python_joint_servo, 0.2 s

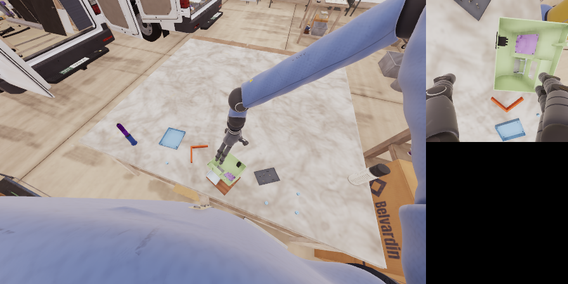R joints 105 3 -129 117 -50 -2 40, 543 84 220, 0 1 -100, -93 37 1, 152, tips 0 -97 174, 15 95 175, -15 95 175. Torso joints 889. Base. Head 21 57. Camera 123 23 932, 51 20 -84, 37 -93 0
arm.servo_j([1.831, 0.045, -2.246, 2.044, -0.865, -0.042, 0.701])
arm.gripper.move(0.152)
arm.move_thumb(0.000, -0.097, 0.174)
arm.move_index(0.015, 0.095, 0.175)
arm.move_middle(-0.015, 0.095, 0.175)
torso.move(0.889)
base.move(0.000, 0.000, 0.000)
head.move(0.375, 0.988)

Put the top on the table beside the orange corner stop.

arm.servo_j([1.833, 0.045, -2.244, 2.048, -0.866, -0.042, 0.704])
arm.move_index(0.015, 0.096, 0.176)
arm.move_middle(-0.015, 0.096, 0.176)
